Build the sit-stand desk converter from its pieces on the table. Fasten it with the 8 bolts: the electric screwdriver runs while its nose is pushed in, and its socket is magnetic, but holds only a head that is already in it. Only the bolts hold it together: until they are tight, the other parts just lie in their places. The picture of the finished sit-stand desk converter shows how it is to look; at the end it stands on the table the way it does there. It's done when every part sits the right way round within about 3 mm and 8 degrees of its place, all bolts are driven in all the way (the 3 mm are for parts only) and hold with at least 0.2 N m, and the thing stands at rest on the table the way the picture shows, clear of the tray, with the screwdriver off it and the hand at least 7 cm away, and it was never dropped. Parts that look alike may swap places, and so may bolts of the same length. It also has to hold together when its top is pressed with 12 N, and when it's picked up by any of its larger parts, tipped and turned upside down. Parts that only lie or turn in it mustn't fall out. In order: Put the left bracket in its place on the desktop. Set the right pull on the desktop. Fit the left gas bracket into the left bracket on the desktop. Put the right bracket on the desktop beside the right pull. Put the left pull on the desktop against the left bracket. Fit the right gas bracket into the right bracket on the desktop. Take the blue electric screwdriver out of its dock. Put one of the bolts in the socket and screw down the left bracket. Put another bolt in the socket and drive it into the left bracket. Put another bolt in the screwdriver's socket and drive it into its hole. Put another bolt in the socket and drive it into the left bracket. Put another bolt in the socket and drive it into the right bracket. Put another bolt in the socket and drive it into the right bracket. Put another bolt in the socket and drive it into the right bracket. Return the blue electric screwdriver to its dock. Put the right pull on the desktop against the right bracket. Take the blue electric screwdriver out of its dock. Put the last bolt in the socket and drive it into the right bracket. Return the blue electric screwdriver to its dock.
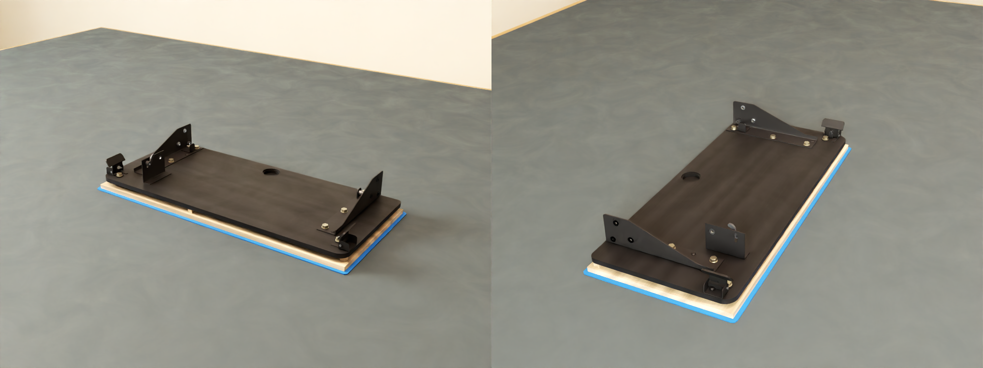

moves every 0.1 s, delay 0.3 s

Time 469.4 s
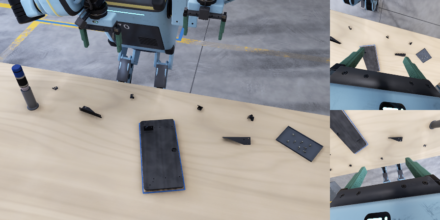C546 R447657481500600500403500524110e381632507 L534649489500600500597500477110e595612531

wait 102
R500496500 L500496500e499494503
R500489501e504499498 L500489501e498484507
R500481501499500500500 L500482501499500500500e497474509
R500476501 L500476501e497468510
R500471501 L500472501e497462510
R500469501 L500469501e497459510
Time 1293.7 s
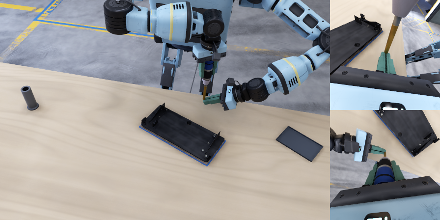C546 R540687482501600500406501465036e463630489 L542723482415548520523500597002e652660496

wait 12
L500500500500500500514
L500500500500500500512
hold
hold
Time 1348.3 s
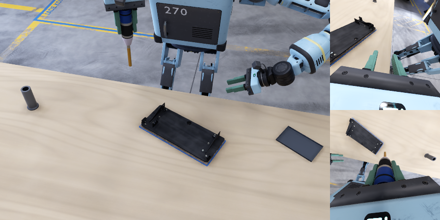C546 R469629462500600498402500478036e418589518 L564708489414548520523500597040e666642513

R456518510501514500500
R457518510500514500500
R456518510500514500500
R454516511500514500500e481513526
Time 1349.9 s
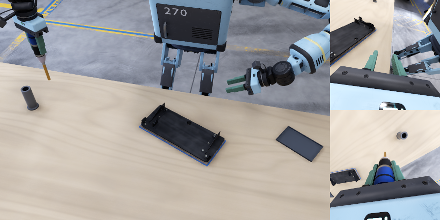C546 R388661481500600498420501560036e386615559 L564708489414548520523500597040e667642513

R467515507499511500500
R475511505500508501500
R483509504500506501500
R491506501
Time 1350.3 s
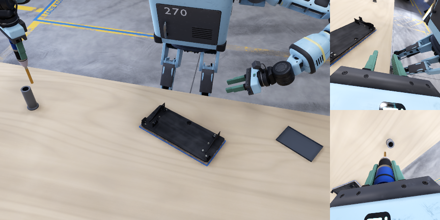C546 R369669486499600499434500575036e384619562 L564708489414548520523500597040e667642513

R497504501500501500500
hold
hold
hold
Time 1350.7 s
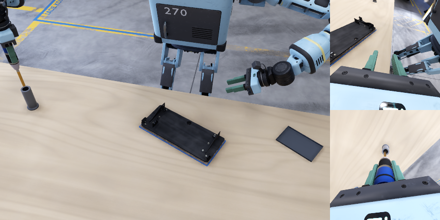C546 R361674488498600498442500581036e384620563 L564708489414548520523500597040e667642513

hold
hold
hold
hold
hold
R500499500
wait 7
R500499500
R500500500
R500502500
R500503500
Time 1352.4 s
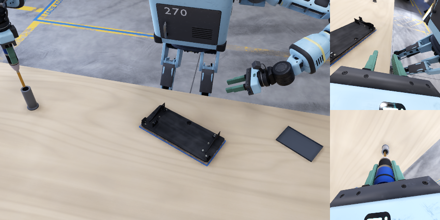C546 R361675488498600498442500581036e384620562 L564708489414548520523500597040e667642513

R500504501
R500505501
R500505500
R500504500501500499500
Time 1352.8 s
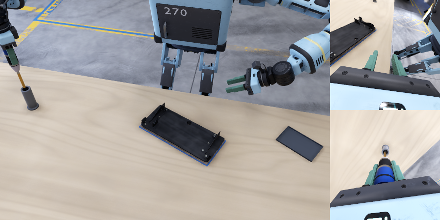C546 R360676488498600498442500581036e384621562 L564708489414548520523500597040e667642513

R500504500
R500504500
R500503500
R500502501
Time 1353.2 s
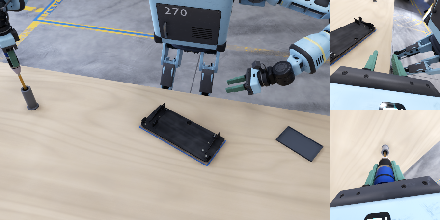C546 R360678488499600499442500581036e384621562 L564708489414548520523500597040e667642513

R500502501
hold
R500499500
hold
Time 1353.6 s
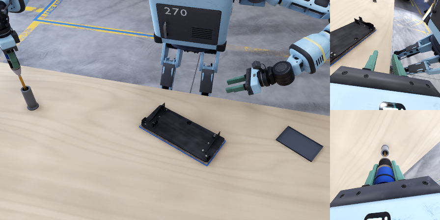C546 R360680488499600499442500581036e384622562 L564708489414548520523500597040e667642513

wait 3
R500501500
R500503500
R500508500
R501512500
R501517500
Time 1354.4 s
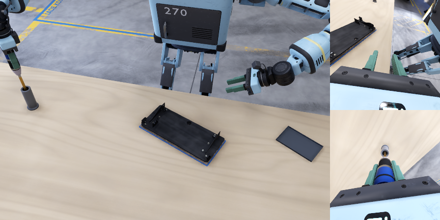C546 R360681488499600499442500581036e384622562 L564708489414548520523500597040e667642513

R501521501
R501522500499500501500
R500520500
R500518500e500501497
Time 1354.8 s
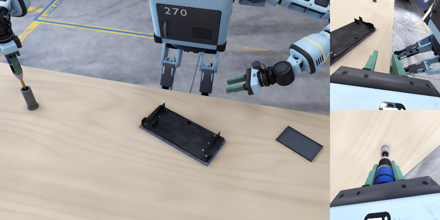C546 R360687488499600499442500581036e384623562 L564708489414548520523500597040e667642513

R500515500
R500510500
R499506501
R499504500
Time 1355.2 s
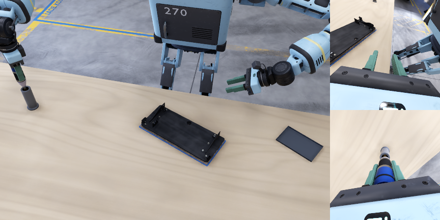C546 R360696488498600499442500581036e384625561 L564708489414548520523500597040e667642513

R500502500
R501500500
hold
hold
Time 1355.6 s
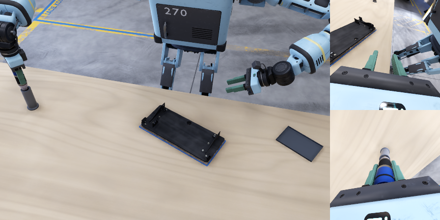C546 R360700488498600499442500581036e384626560 L564708489414548520523500597040e667642513

hold
R500499500
hold
R500500500
hold
R500501500
R500501500
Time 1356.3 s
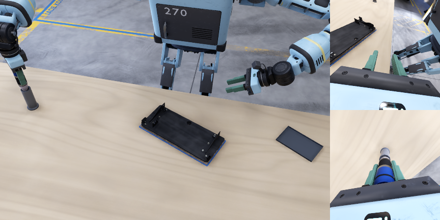C546 R360701488498600498442500581036e384626560 L564708489414548520523500597040e667642513

R499501500
R500498500
hold
hold
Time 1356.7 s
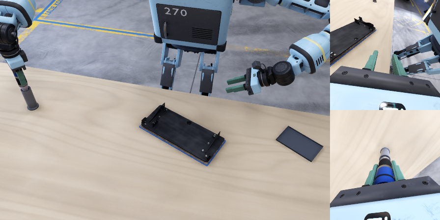C546 R360701488499600499442500581036e384626560 L564708489414548520523500597040e667642513

R500499500
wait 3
R499500500500500500524
hold
hold
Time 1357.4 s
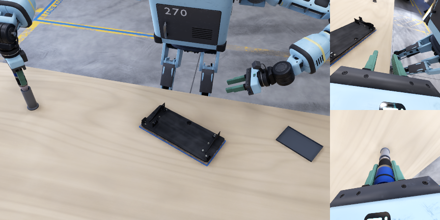C546 R360701488498600499442500581036e384626560 L564708489414548520523500597040e667642513

hold
R500499500
R501497500
R501493500
R500488501
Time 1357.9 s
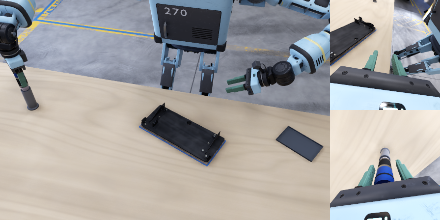C546 R360701488498600499442500581060e384626560 L564708489414548520523500597040e667642513

R500482501
R500475500
R501469500
R502465500
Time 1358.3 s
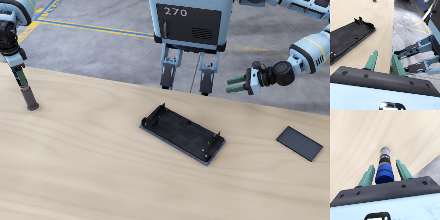C546 R360698488498600498442500581060e384626561 L564708489414548520523500597040e667642513

R501465500
R500469500
R499476500
R500484500
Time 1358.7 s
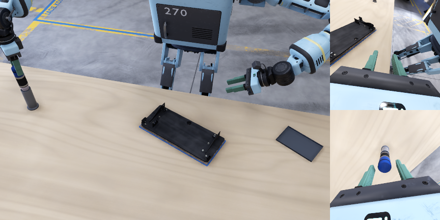C546 R361683488498600498442501581060e384623563 L564708489414548520523500597040e667642513

R500491500
hold
hold
hold
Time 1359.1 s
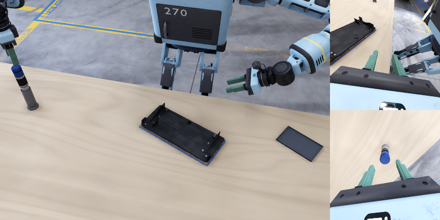C546 R361674488498600498442500581060e384621563 L564708489414548520523500597040e667642513

R500500500
hold
hold
hold
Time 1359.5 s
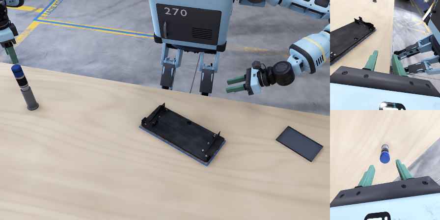C546 R361673488498600499442500581060e384621563 L564708489414548520523500597040e667642513

hold
hold
hold
hold
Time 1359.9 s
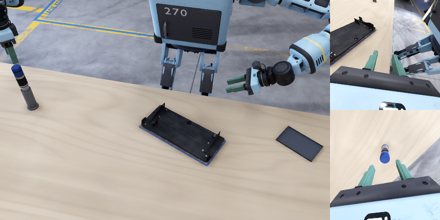C546 R361673488498600499442500581060e384621563 L564708489414548520523500597040e667642513

done
